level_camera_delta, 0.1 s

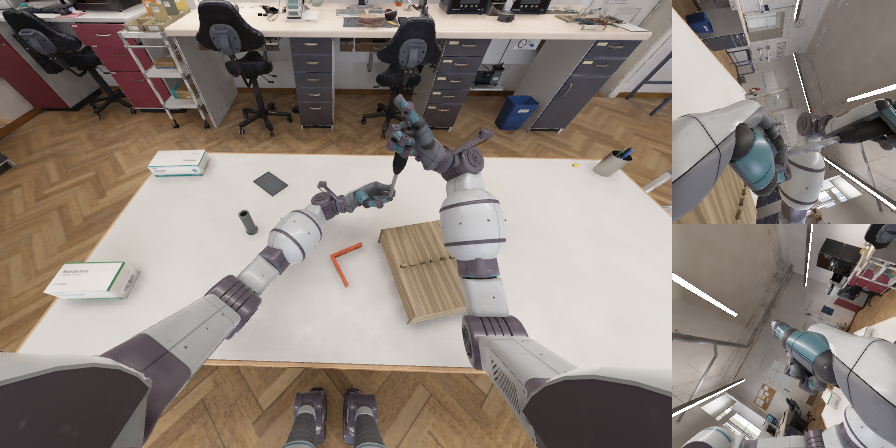R 122 296 424, -67 -29 -68, -66 -18 73, 0, tips 86 116 98, 31 46 91, 7 37 75. L 173 524 475, 62 -40 -67, -74 -1 -67, 0, tips 24 -50 133, 28 -65 135, 9 -56 78. Base. Camera 763, 0 81 59, 100 0 0

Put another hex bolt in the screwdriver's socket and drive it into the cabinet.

R500500500501500499500t497502501i500501495m501504497 L501498498t501497498i501502499m500500500 B500500500
